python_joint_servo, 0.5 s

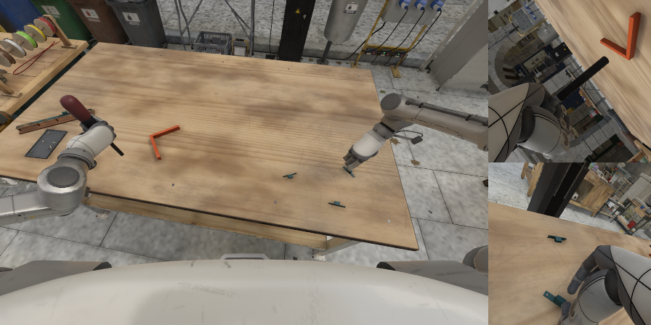R joints 45 68 -65 86 118 -76 -108, 506 -417 34, 0 0 -100, -55 84 0, 5, tips 17 35 122, 19 66 122, 7 47 78, -11 43 70. L joints 9 88 -57 129 -48 -63 34, 519 454 254, 71 70 -8, -70 71 10, 0, tips 24 -69 112, 23 -45 68, 6 -43 69, -11 -40 63. Torso joints 755. Base. Head 0 58. Camera 123 0 679, 53 0 -85, 0 -100 0
right.servo_j([0.787, 1.192, -1.135, 1.500, 2.052, -1.335, -1.890])
right.gripper.move(0.005)
right.move_thumb(0.017, 0.035, 0.122)
right.move_index(0.019, 0.066, 0.122)
right.move_middle(0.007, 0.047, 0.078)
right.move_ring(-0.011, 0.043, 0.070)
left.servo_j([0.153, 1.534, -0.996, 2.243, -0.831, -1.104, 0.587])
left.gripper.move(0.000)
left.move_thumb(0.024, -0.069, 0.112)
left.move_index(0.023, -0.045, 0.068)
left.move_middle(0.006, -0.043, 0.069)
left.move_ring(-0.011, -0.040, 0.063)
torso.move(0.755)
base.move(0.000, 0.000, 0.000)
head.move(0.000, 1.013)

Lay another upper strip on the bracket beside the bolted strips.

right.servo_j([0.755, 1.176, -1.136, 1.499, 2.033, -1.293, -1.886])
right.gripper.move(0.008)
right.move_thumb(0.017, 0.033, 0.122)
right.move_index(0.018, 0.068, 0.124)
right.move_middle(0.006, 0.047, 0.080)
right.move_ring(-0.011, 0.043, 0.071)
left.servo_j([0.153, 1.537, -0.995, 2.247, -0.825, -1.102, 0.589])
left.move_thumb(0.024, -0.071, 0.111)
left.move_index(0.022, -0.044, 0.068)
left.move_middle(0.006, -0.047, 0.068)
left.move_ring(-0.011, -0.042, 0.062)
